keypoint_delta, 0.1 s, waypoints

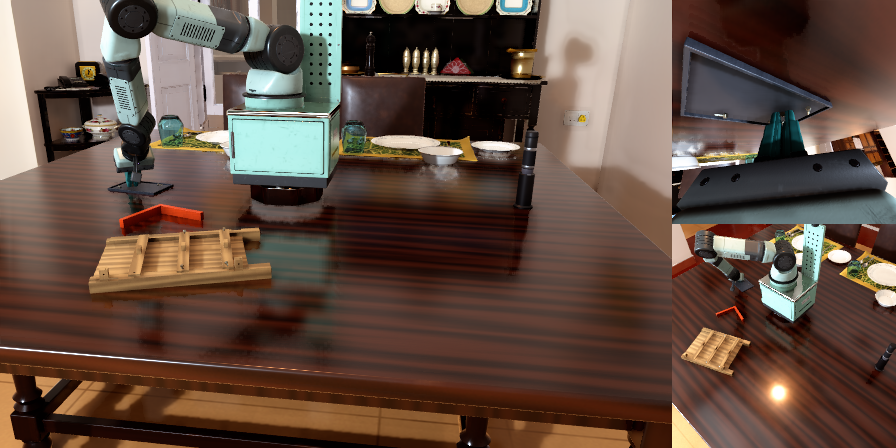R -567 408 1524, -33 76 55, -86 0 -51, 6. Camera 429, 0 33 94, 100 -1 0

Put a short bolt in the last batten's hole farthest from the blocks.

R503481496494500497505500503
